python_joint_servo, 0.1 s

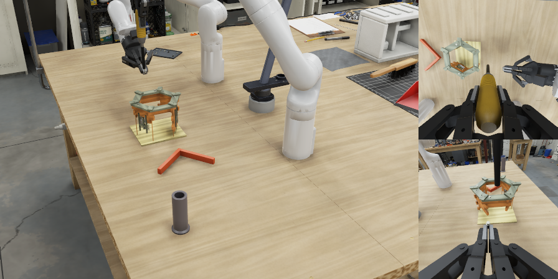R joints -63 68 -66 119 -7 38 102, 403 -197 160, -2 90 -44, 100 -2 -9, 2. L joints 50 38 -1 40 0 102 -52, 426 -109 372, 0 0 -100, 3 -100 0, 30. Camera 864 1395 827, -36 -78 -51, -91 42 0
right.servo_j([-1.094, 1.179, -1.150, 2.069, -0.120, 0.669, 1.782])
right.gripper.move(0.002)
left.servo_j([0.865, 0.671, -0.017, 0.691, 0.004, 1.773, -0.910])
left.gripper.move(0.030)

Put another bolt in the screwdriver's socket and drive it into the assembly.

right.servo_j([-1.010, 1.232, -1.177, 2.027, -0.098, 0.620, 1.824])
right.gripper.move(0.000)
left.servo_j([0.864, 0.672, -0.017, 0.687, 0.004, 1.777, -0.909])
left.gripper.move(0.000)
